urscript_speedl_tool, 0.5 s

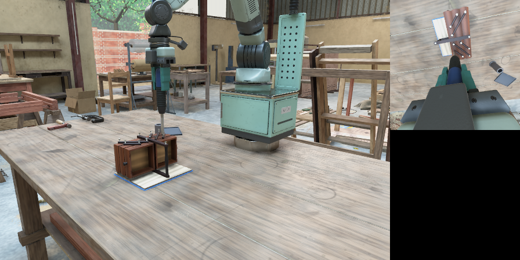R -112 102 940, 0 100 0, -72 0 70, 31. Camera 389, 0 26 97, 100 1 0

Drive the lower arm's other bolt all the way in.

speedl(in_tool([-0.001, 0.000, 0.001, 0.00, 0.00, 0.00]), a=5)
rq_move(254)
